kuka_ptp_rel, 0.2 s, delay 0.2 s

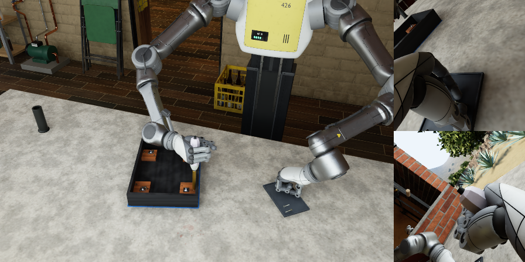R joints 47 44 -76 73 19 44 131, 665 -65 209, -34 94 3, 94 34 4, 0, tips 23 66 114, 22 45 69, 6 43 69, -11 40 64. L joints 52 46 -67 84 106 -61 -70, 587 175 6, -5 1 -100, 26 97 0, 1, tips 18 -38 122, 19 -64 123, 7 -47 81, -11 -44 71. Torso joints 755. Base. Camera 1455 127 863, -77 -25 -59, -32 95 0

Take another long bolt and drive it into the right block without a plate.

R: PTP_REL {A1 -0.04, A2 0.01, A3 0.02, A4 0.05, A5 -0.01, A6 -0.02, A7 -0.04}
L: PTP_REL {A1 0.00, A2 0.03, A3 -0.01, A4 0.10, A5 -0.03, A6 0.03, A7 0.07}
L: GRIP(0.0)
L: SET_thumb({thumb_x 0.8, thumb_y -3.4, thumb_z -1.5})
L: SET_index({index_x 0.5, index_y 3.7, index_z -1.7})
L: SET_middle({middle_x 0.0, middle_y -0.1, middle_z -3.2})
L: SET_ring({ring_x -0.2, ring_y -0.2, ring_z -2.8})
